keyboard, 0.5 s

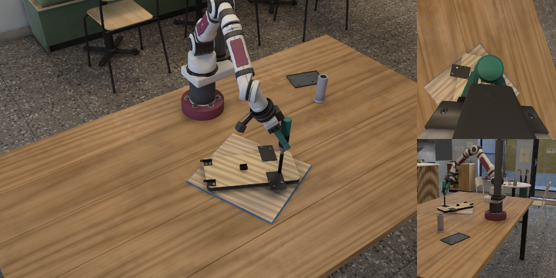R 227 879 1005, 49 86 11, 23 0 -97, 30. Camera 1045, 0 65 76, 100 0 0

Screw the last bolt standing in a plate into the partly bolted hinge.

> r22 w1 x29
